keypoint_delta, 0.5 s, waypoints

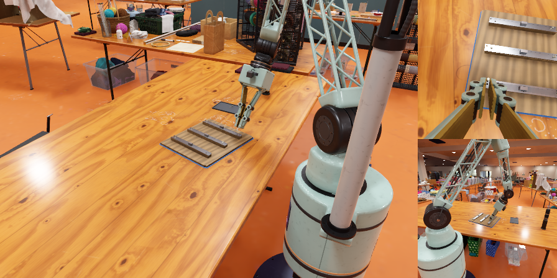R 142 656 1274, -31 88 -36, -75 0 66, 6. Base. Camera 728, 0 50 87, 100 -1 0

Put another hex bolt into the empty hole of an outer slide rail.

R499513501498500502507500495
